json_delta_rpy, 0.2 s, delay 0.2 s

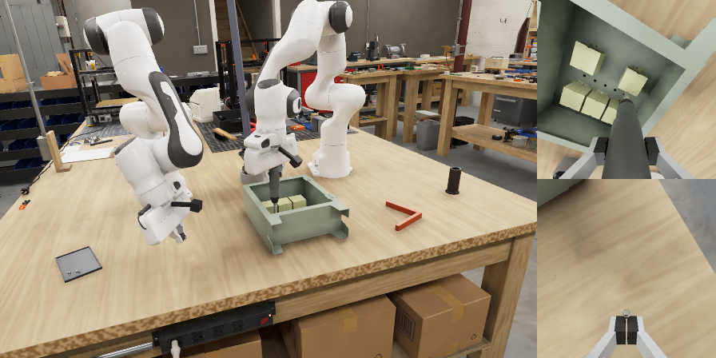R 533 -337 91, 20 34 -92, 86 -50 1, 2. L 428 -33 181, -1 0 -100, 48 -88 -1, 37. Camera 1412 -333 582, -89 26 -37, 30 95 -5

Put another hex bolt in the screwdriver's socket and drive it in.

{"right": {"position": {"x": -0.1, "y": -0.1, "z": 0.0}, "grip": 0.00}, "left": {"position": {"x": 0.4, "y": 0.2, "z": 2.6}, "grip": 0.34}}
